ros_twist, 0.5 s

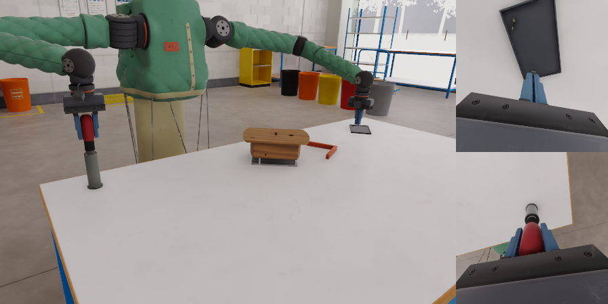R 534 -513 176, 0 -1 -100, -8 -100 1, 35. L 608 741 54, -1 1 -100, 98 22 -1, 2. Camera 1578 -705 477, -78 53 -34, 56 83 1

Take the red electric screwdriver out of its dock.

right_twist: {linear: {x: -0.002, y: 0.001, z: 0.091}, angular: {x: 0.00, y: 0.00, z: 0.00}}
right_gripper: {position: 0.025}
left_twist: {linear: {x: 0.000, y: 0.000, z: 0.000}, angular: {x: 0.00, y: 0.00, z: 0.00}}
left_gripper: {position: 0.000}
